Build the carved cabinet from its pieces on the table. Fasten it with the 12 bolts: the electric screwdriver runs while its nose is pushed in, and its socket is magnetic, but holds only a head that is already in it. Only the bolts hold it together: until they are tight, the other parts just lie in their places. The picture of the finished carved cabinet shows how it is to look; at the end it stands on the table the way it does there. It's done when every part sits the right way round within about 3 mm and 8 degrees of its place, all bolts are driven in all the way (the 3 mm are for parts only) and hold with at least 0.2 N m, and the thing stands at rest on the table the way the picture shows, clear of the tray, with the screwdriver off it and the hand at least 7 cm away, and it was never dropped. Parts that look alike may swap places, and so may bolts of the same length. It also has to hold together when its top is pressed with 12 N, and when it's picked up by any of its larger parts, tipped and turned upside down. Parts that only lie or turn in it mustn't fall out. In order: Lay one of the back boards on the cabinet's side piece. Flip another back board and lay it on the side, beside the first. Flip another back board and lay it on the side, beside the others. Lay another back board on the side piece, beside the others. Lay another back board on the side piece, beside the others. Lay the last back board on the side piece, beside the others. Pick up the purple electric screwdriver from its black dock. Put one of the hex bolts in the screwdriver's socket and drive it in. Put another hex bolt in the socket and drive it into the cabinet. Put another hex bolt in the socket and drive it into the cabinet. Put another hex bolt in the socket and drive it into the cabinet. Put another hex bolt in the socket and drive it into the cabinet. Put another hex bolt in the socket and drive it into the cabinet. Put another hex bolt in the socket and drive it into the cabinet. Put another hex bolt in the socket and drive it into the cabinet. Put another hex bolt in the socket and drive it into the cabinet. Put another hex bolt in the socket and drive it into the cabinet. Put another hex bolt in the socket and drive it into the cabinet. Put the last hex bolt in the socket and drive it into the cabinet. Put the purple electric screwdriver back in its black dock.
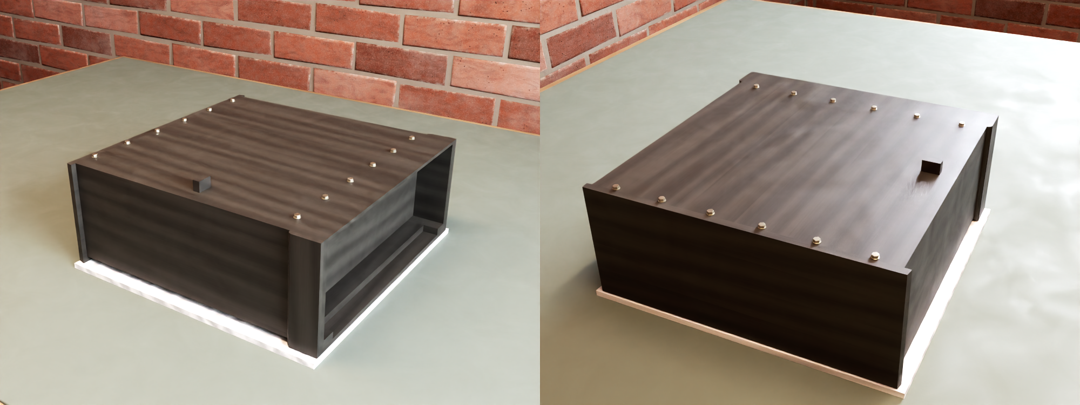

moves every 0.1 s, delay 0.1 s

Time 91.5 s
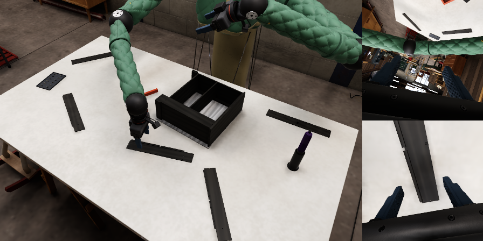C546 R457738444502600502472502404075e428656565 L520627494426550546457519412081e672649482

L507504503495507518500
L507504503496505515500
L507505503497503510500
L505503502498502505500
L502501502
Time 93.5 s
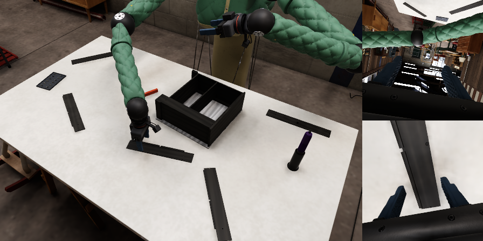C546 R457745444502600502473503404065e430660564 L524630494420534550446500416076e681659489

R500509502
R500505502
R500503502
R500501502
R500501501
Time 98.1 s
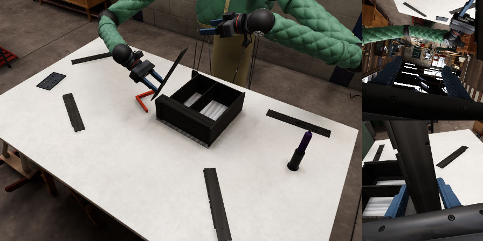C546 R479688477576542451450490414053e397683623 L524630495420534550446500416076e682659489

R512476529491501480500 L493501506
R512477530491501480500 L485504510
R512478532491501480500 L476508516e476510490
R512478532491500481500 L470511519
R513481533491500481500 L467513522
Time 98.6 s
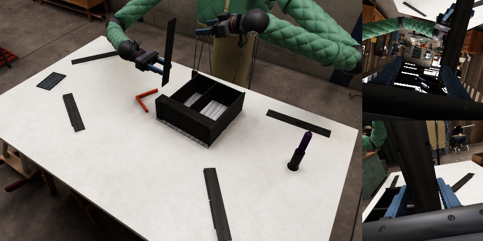C546 R485675492584507446446494416053e403700639 L518632498421534550446499416076e677661487

R514483533491500481500 L466514523
R513487533492500481500 L466513522e466512489
R512489533493500483500 L468511521
R510494529494500487500 L474509517
R508498522495499491500 L482507514
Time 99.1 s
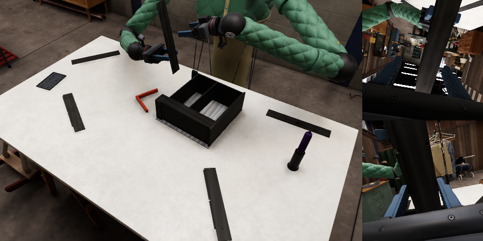C546 R492668508581474447445499417053e419722654 L502639508421534551446500416076e662666482

R505500513 L491503508
hold
hold
L500499501
hold
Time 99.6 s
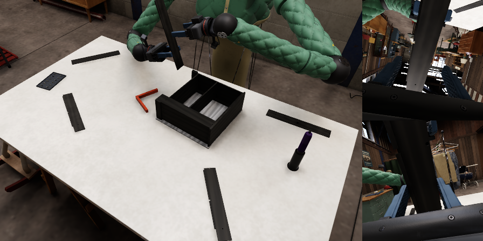C546 R494668514579466449445500416053e426729658 L497642511420534550446500416076e657668481

hold
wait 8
L498499503500500500497
L492501506
L487504510500500500494
L483506514
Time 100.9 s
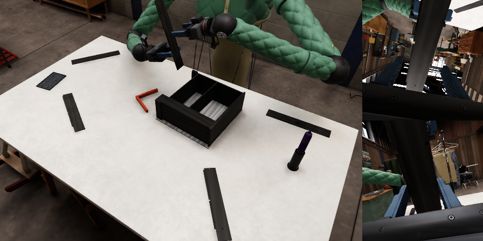C546 R494668514579466449445500416053e426729658 L496642512420534550446500416073e656669480

L483506514e482505496
L486505512
L489504509499499500494
L492503508
L493502506
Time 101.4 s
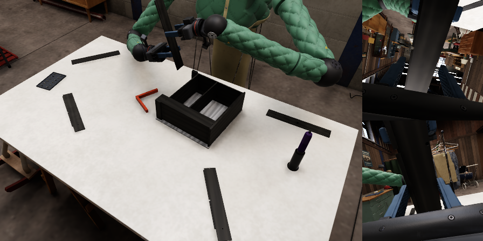C546 R494668514579466449445500416053e426729658 L488646517420534550447499415063e649670479

R500498501 L495501504
L497500502
L499499502
hold
hold
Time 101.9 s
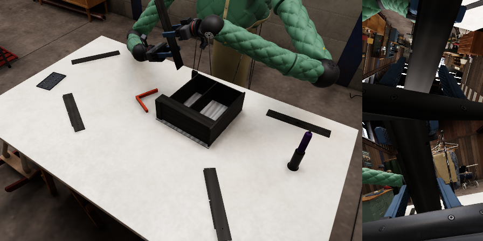C546 R494668514579466449445500416053e426729658 L486647519420534550447499415063e647671478

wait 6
L499499502
hold
L499499501
L500499501
hold
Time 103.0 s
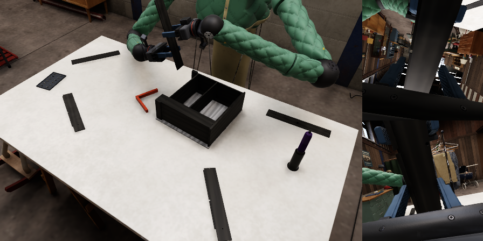C546 R494668514579466449445500416053e426729658 L485647519420534550447499415063e646671478

hold
L500499502500500500480
hold
hold
L500498501
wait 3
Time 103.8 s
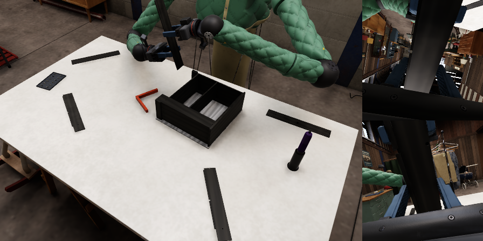C546 R494668514579466449445500416053e426729658 L486647519420534550447499415053e646671478

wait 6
R500499502500500500514
R500499502500500500506
hold
hold
hold
hold
R500498501500500500512
hold
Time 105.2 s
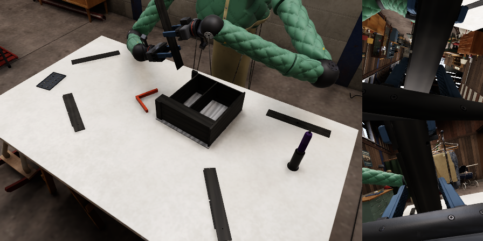C546 R494668514579466449445500416059e426729658 L486647519420534550447499415053e646671478

hold
hold
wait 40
R498500503 L502499500
R490504507 L509501494
R482507512501500500500 L516505488499500499500
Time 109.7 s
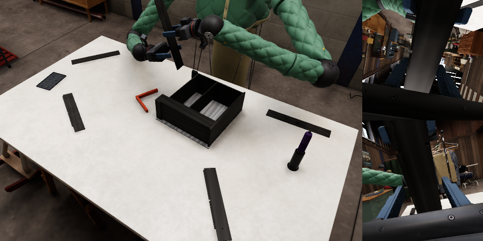C546 R493668514579466449445500416071e426729659 L486647519420534550447499415053e647671478

R476511517503500501500 L519513484496499496500
R475511519507499502500 L518520483492499492500
R478509518512498504500 L514525484488499488500
R481506517516497505500 L512528485486498486500e504480494
R484505516518498506500 L510530487486498486500
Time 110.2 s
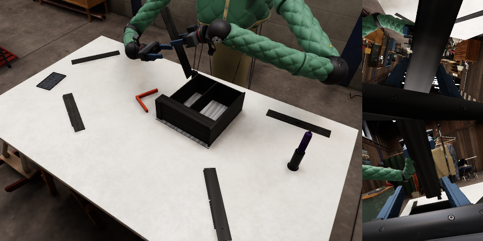C546 R483673521580473446446507416071e419722671 L494655510423546545448496415053e655667480

R486505515519498506500 L511531487487498486500
R487504514518499507500 L511530486487499486500
R488504514518499507504e465448510 L511531485487499485500
R487504515519500507500 L510532485486499485500
R486504515519501506500 L510532486486499485500
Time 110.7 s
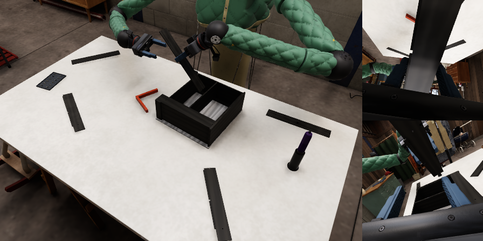C546 R476676528583499444447528420074e398697680 L499671503437572529448489415053e656660477

R487504515519501506500 L510531486487499485500
R487503515518502506500 L510530485487499485500
R487502515518503507500 L509531485487499485500e482495493
R486501516519503507500 L508533486487500485500
R485501515518504507503 L508531489488500485500
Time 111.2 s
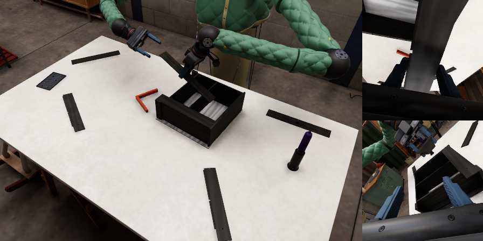C546 R469679535580523445441545433075e387673686 L503687496456589511446483418053e650657475

R484502515518505507500 L509529490488500485500
R484502515518506507500 L509529490488499484500
R486502515517506507496 L509531491489499486500
R487502515517506507500 L507536492492500490500
R486502515517506508497 L505538493496500495500e491511501
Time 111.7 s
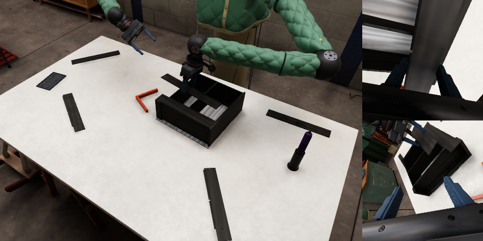C546 R460680543571551451430557458078e383657690 L507705489483598489441481421053e640657472

R486503515517507508500 L504531495
R486503515516508508500 L502520498
R486502516516508508500 L501509501
R485501517515509509500
R485501516515510509500
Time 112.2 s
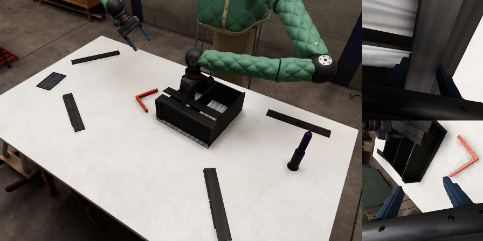C546 R452682551557573461418556485075e381649692 L508719487488598486440481422053e639661473

R485501516515510509500
R486500515514510509500e497491493
R486500515513510509500
R485500516513510510500
R485500517513511510500 L502498500
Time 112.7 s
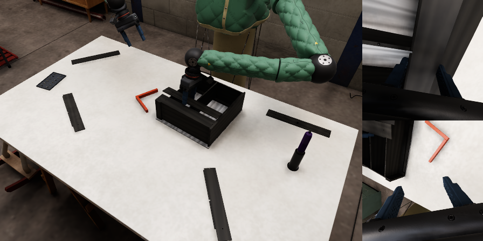C546 R443683559538588473411543513075e380643693 L508719487488598486440481422053e639662473

R485500517512512511500
R485500517512512511500
R484499517511512512500
R485499518511511512500
R485499518510511511500
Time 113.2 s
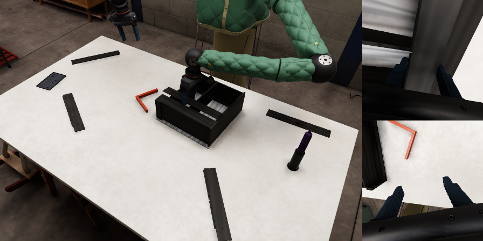C546 R435684568517598487410521539075e380640692 L508719487488598486440481422053e639661473

R485499517508510510500
R486499515506508508500
R490498512504505505500
R495498506
R499499502501500501500
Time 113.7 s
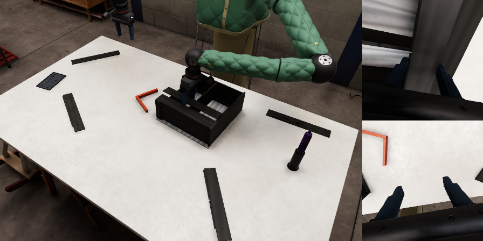C546 R428684575501600498416502554075e380638693 L508719487488598486440481422053e639661473

hold
hold
hold
R502498501
hold
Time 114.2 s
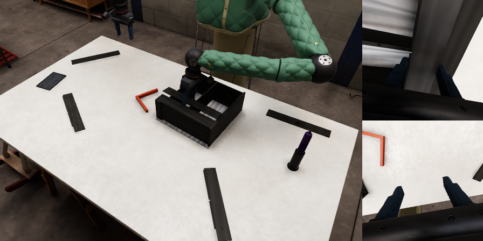C546 R427685576500600499416500554075e380638693 L508719487488598486440481422053e639661473

hold
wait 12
L501499501
L500498503500501500500
L500498503500501501500
L500498501502500503500
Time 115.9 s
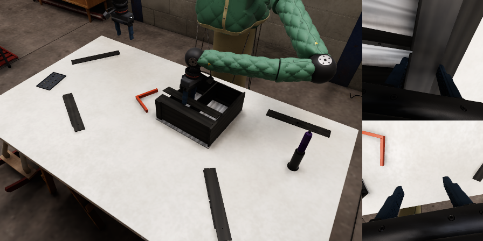C546 R427684576500600499416500554075e380638693 L508719488488598486440481422053e639662473

L501499500502500503500
L501499500502500503500
hold
L502500500
L502501500
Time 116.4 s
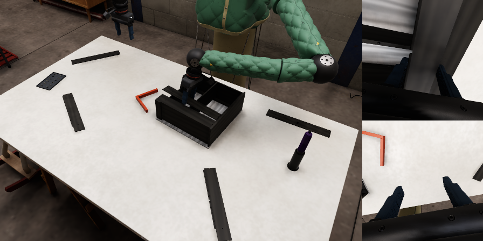C546 R427684576500600499416500554075e380638693 L508719487484598488441481422053e641662474

L503500500
L503499499
L503499498
hold
hold
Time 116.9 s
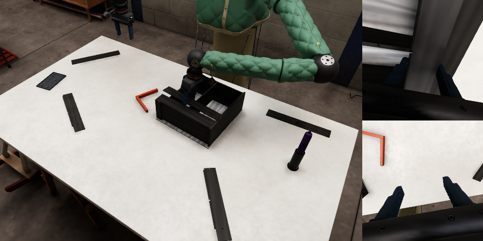C546 R427684576500600499416500554075e380638693 L508719487484598488440481422053e641662474

hold
hold
hold
L502498500
hold
L503499500
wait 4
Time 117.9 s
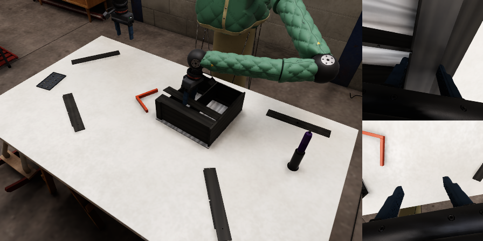C546 R427685576500600499416500554075e380638693 L508719487484598488440481422053e642662474

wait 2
L502500500
L502501500499500499500
L503503500498500498500
L502503500
L502502500499499498500
L501501500
